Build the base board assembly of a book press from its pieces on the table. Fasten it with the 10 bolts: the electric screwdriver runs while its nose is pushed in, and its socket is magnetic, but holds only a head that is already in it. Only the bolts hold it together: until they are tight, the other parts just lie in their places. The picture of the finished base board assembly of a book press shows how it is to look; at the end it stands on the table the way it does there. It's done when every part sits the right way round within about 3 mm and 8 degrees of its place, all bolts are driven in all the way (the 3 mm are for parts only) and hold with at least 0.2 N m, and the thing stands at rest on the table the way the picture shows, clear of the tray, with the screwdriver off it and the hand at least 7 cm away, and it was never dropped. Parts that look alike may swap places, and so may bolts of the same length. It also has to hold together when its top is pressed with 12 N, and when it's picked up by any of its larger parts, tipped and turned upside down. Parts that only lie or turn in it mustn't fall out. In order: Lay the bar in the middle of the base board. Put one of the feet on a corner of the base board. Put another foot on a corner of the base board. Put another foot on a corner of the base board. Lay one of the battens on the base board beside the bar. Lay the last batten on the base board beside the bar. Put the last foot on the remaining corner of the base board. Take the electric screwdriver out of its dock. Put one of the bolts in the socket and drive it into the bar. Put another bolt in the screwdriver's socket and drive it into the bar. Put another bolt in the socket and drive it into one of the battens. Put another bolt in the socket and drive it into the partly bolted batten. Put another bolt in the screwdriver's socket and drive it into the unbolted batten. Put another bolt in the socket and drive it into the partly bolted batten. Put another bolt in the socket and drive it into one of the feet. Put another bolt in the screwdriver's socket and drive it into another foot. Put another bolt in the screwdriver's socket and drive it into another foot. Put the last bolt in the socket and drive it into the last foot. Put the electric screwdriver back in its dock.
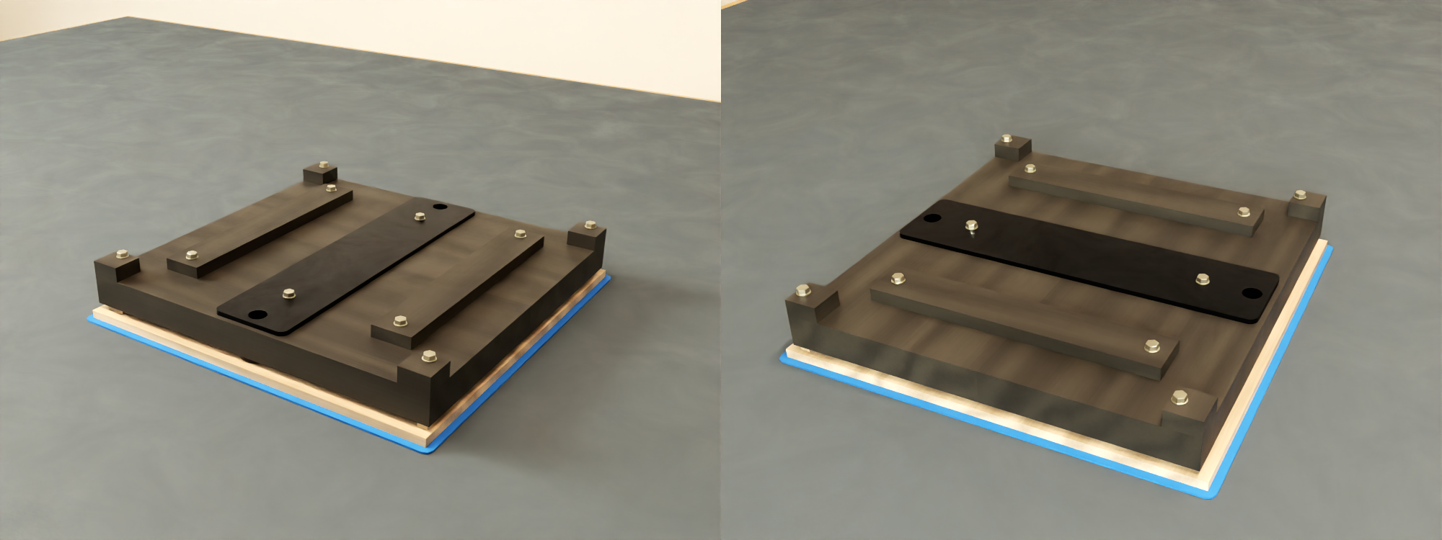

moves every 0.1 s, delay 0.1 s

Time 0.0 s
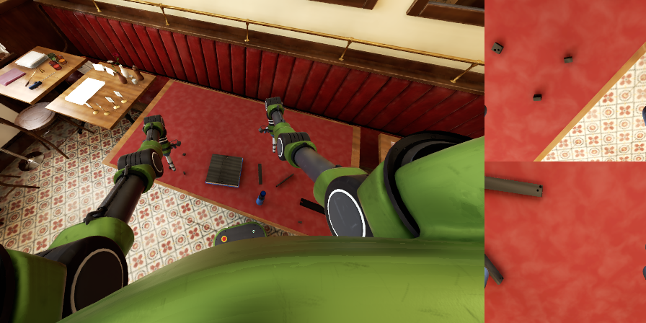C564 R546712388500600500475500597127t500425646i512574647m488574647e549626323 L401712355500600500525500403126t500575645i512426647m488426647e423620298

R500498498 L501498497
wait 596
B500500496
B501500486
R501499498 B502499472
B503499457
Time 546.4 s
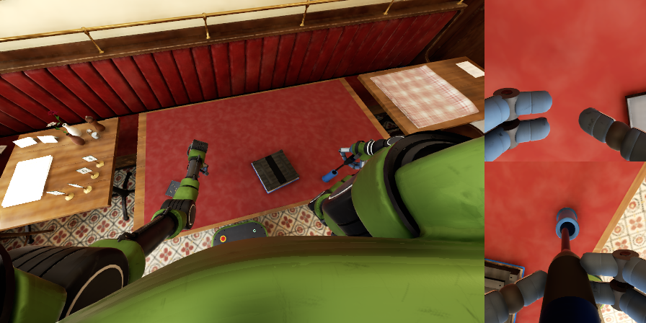C564 R634685340503600502573499432020t500482628i512519630m488517629e580651275 L439730336500600504445503416018t500518630i512483631m488482631e448648266

R439504515510465484500 L481502486520466504500t500495500i500506500m500505500
R432505515511461483500 L479502484521461505500t500495500i500505500m500505500
R430506514512459483500 L479502485521459504500t500499500i500501500m500501500
R429508511512458484500 L480503485520458504500t500497498i500503498m500503498
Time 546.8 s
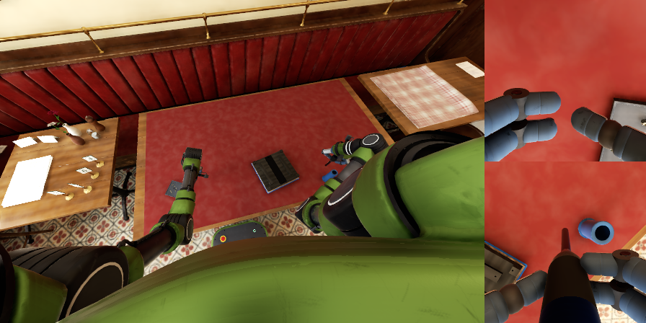C564 R617687345516597515592491461020t500482628i512519630m488517629e569654270 L434731332490597522477519405007t500513630i512488631m488488631e447653255

R429508509513457485500 L480503486519457503500t500493496i500505497m500505497
R429508506513456486500 L480503486518456502500t500490494i500508496m500508496
R429507503513456486500 L480503486517456501500
R429507501513455486500 L480503487516455501500t500504503i500498502m500499502
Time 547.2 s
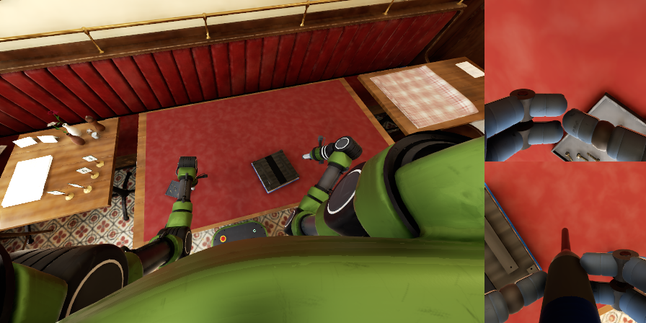C564 R593690348520590540596475509020t500482628i512519630m488517629e555656256 L427732328472590533524540412000t500504625i512495628m488494627e447655242

R429507499513455487500 L481503487514455500500
R430507497514455488500 L481503488513454499500
R431508495513454489500 L481503488512455498500
R432507493513454489500 L481503488512455497500
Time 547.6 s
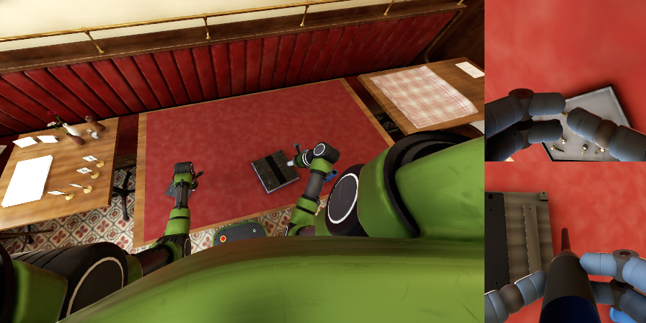C564 R573692349510582557582460542020t500482628i512519630m488517629e551656247 L421733325458586529557550435002t500510629i512491630m488491630e447656238

R433508492513454490500 L481502489511454496500
R433507490513454490500m500486492 L481502489510454495500
R433507489513454491500 L481502489509454494500
R434507488513453492500 L481502489509454493500
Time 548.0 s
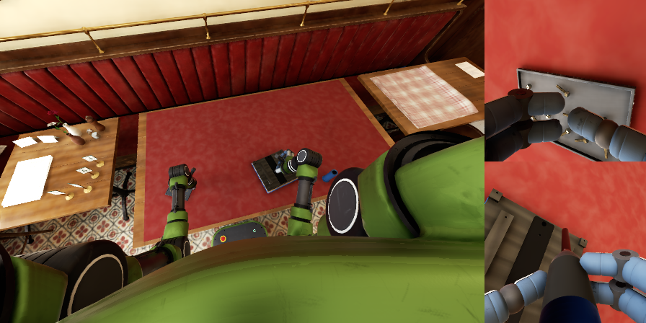C564 R552695347488573567548445568019t500482628i512519630m488517629e551655238 L415733322450585516582553476002t500511629i512491630m488491630e447656235

R435507487513453492500 L481502489508455492500
R436507486512453493500t500519488 L481502489508455491500
R437507484512453493500 L480501490508455490500
R438507482512453493500 L480501490507455489500
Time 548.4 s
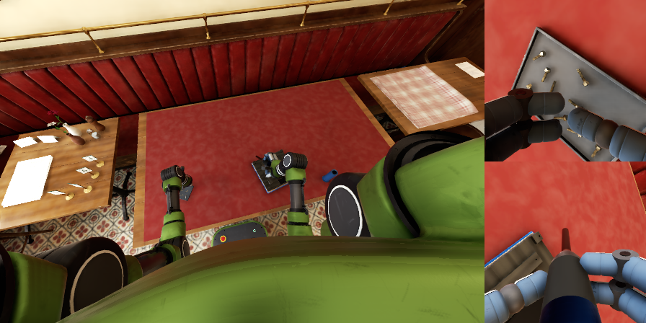C564 R531697343461566564507433573019t500482628i512519630m488517629e555654234 L410734318453588500586546522002t500511629i512491630m488491630e446656235

R438506481512453494500 L480501489507455487500
R439506479511453494500 L480502489507456486500
R439505478511452494500 L480502489507456485500
R440505477511452494500 L480502489507457485500
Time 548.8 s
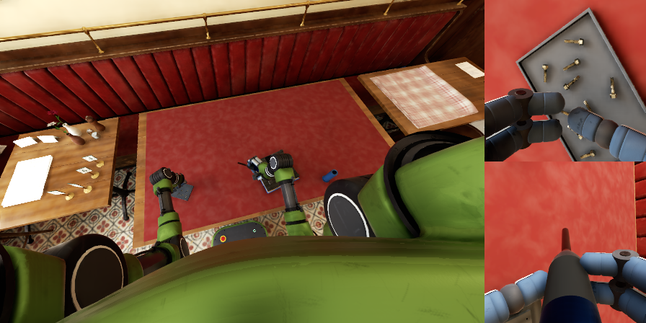C564 R512699336437562546468425558019t500482628i512519630m488517629e559654236 L404735315469594488571531563002t500511629i512491630m488491630e445656235

R444505477510455495500 L481501490506460485500
R453503481508462496500i500484491 L483500491505466487500
R465503485506471497500 L487500493504475490500
R479501490t500518488 L492500495503485494500
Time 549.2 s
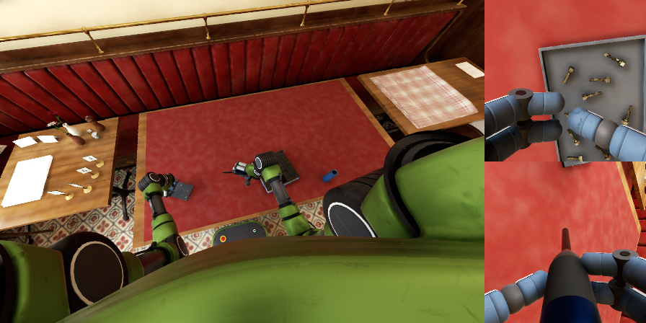C564 R495701329425563520443423529019t500482628i512519630m488517629e561655243 L399736312490598485542518589002t500511629i512491630m488491630e444656235

R490500495502491499500
hold
L501499499
R501499499
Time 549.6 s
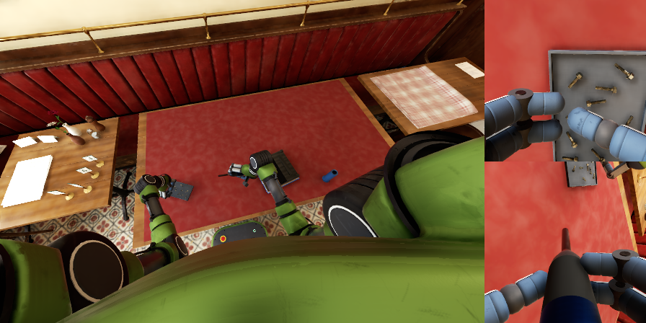C564 R491701327424563513440423520019t500482628i512519630m488517629e560656246 L397736311496599487534514593002t500511629i512491630m488491630e444656235

hold
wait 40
L500502499500499500500
L499509500500496500500
L498516500500494500500
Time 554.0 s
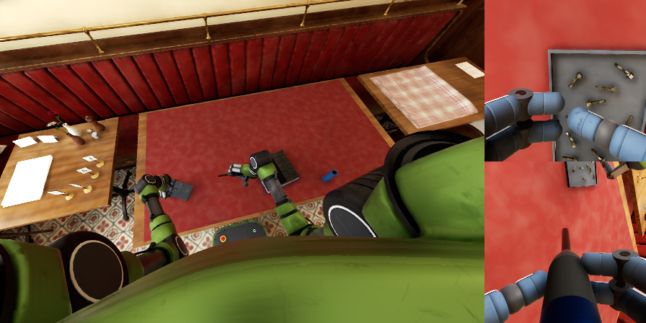C564 R491701327424563513440423520019t500482628i512519630m488517629e560656246 L397736311496599486534514593002t500511629i512491630m488491630e444656235

L498519500500493500500
L498518500
L499514500
L500511499
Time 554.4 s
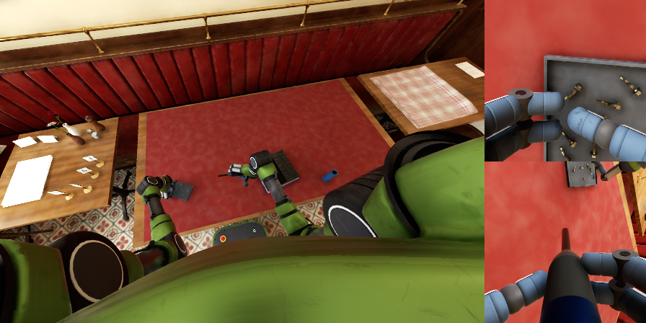C564 R491701327424563513440423520019t500482628i512519630m488517629e560656246 L397742312497599486528514595002t500511629i512491630m488491630e442656237

L500508499
L500506499
L500505499
L500504500t500496500i500505500m500504500
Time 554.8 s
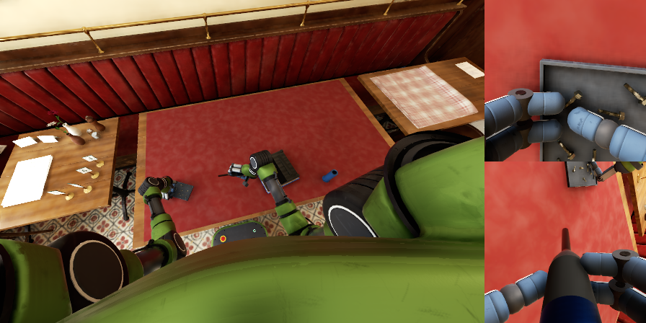C564 R491701327424563513440423520019t500482628i512519630m488517629e560656246 L397745312497599486528514595002t500511629i512491630m488491630e442656238

hold
Lt500496501m500504500
Lt500499500i500501499m500501499
L501501498t500494497i500505497m500505497
